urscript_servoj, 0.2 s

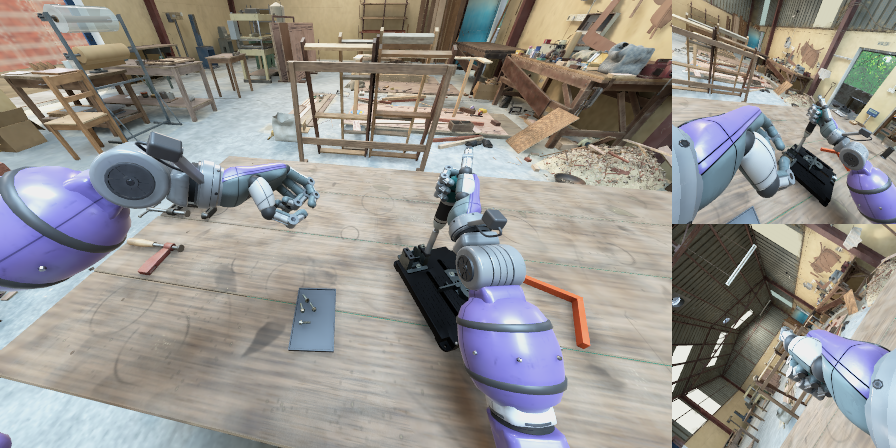R joints 45 8 -9 110 11 -23 91, 631 -99 289, 64 76 13, 75 -65 13, 0, tips 54 100 78, 22 35 61, 5 31 59, -11 29 55. L joints 63 66 -26 128 93 -46 51, 447 101 287, -14 -81 -57, -98 21 -6, 4, tips 18 -33 106, 18 -62 108, 6 -43 74, -10 -40 66. Torso joints 389. Base. Head 10 42. Camera 181 15 515, 73 13 -67, 18 -98 0
servoj([0.7819, 0.1466, -0.1579, 1.9207, 0.1847, -0.3951, 1.5822]) # right
rq_move(255) # right
set_thumb([0.054, 0.100, 0.078]) # right
set_index([0.022, 0.035, 0.061]) # right
set_middle([0.005, 0.031, 0.059]) # right
set_ring([-0.011, 0.029, 0.055]) # right
servoj([1.0967, 1.1560, -0.4568, 2.2314, 1.6211, -0.7950, 0.8819]) # left
rq_move(243) # left
set_thumb([0.018, -0.033, 0.106]) # left
set_index([0.018, -0.062, 0.108]) # left
set_middle([0.006, -0.043, 0.074]) # left
set_ring([-0.010, -0.040, 0.066]) # left
set_torso([0.389])
set_base([0.000, 0.000, 0.0000])
set_head([0.1777, 0.7342])

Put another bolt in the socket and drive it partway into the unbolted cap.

servoj([0.7759, 0.1421, -0.1568, 1.9098, 0.1843, -0.3744, 1.5829]) # right
set_index([0.022, 0.038, 0.060]) # right
set_middle([0.005, 0.036, 0.056]) # right
set_ring([-0.011, 0.032, 0.051]) # right
servoj([1.0985, 1.1542, -0.4579, 2.2299, 1.6201, -0.7966, 0.8821]) # left
set_index([0.018, -0.061, 0.108]) # left
set_middle([0.006, -0.043, 0.073]) # left
set_ring([-0.010, -0.041, 0.066]) # left
